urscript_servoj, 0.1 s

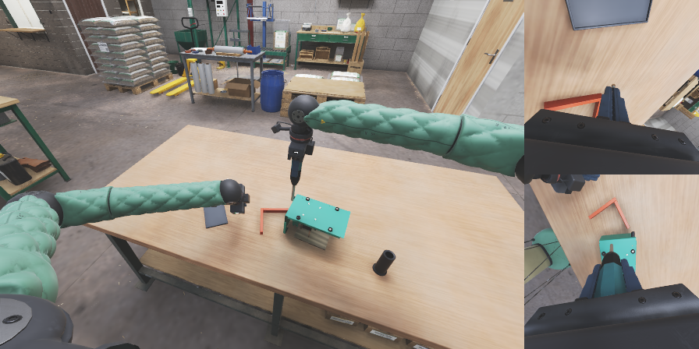R joints 90 19 -92 98 -91 88 -10, 740 104 316, 0 0 -100, 100 -2 0, 34. L joints 47 59 -72 116 32 -65 -9, 737 309 83, 55 1 -83, 80 28 53, 2. Torso joints 761. Base. Camera 146 32 771, 74 24 -63, 31 -95 0
servoj([1.5691, 0.3306, -1.6033, 1.7067, -1.5885, 1.5294, -0.1776]) # right
rq_move(177) # right
servoj([0.8273, 1.0322, -1.2540, 2.0210, 0.5566, -1.1335, -0.1605]) # left
rq_move(251) # left
set_torso([0.761])
set_base([0.000, 0.000, 0.0000])

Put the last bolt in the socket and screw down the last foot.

servoj([1.5704, 0.3279, -1.6013, 1.7098, -1.5857, 1.5315, -0.1719]) # right
rq_move(255) # right
servoj([0.8479, 1.0099, -1.3270, 2.0790, 0.3542, -1.1238, -0.3525]) # left
rq_move(248) # left
set_base([0.000, 0.000, 0.0004])
